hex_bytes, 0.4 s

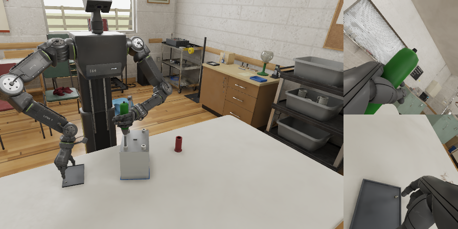R -458 745 852, 4 98 17, -21 17 -96, 48, tips 13 -2 103, 12 80 105, 5 36 62, -8 34 55, -18 33 50. L -222 450 859, -77 -10 -63, -63 24 74, 0, tips 13 -45 102, 18 -64 105, 3 -38 105, -10 -50 102, -23 -50 90. Base. Camera 791, 2 44 90, 100 -5 0

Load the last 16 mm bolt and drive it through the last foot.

8008008008008008006858008008008008008008008008008008008008008008007F2800802800800800FFF8008008008008008008058287DC800800800800800800800800800
